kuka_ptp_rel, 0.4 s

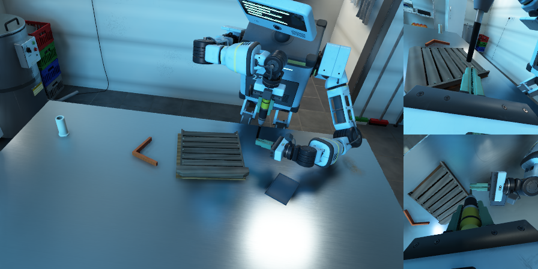R joints 133 8 -84 88 104 -99 82, 462 27 283, -1 0 -100, 0 100 0, 32. L joints 60 31 -40 96 119 -67 105, 453 38 113, -20 -97 -15, -98 20 0, 2. Torso joints 382. Base. Camera 1493 109 937, -74 -24 -63, -36 93 7

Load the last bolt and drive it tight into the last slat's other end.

R: PTP_REL {A1 -0.46, A2 0.20, A3 -0.11, A4 1.84, A5 -0.21, A6 0.56, A7 1.52}
R: GRIP(14.6)
L: GRIP(3.4)
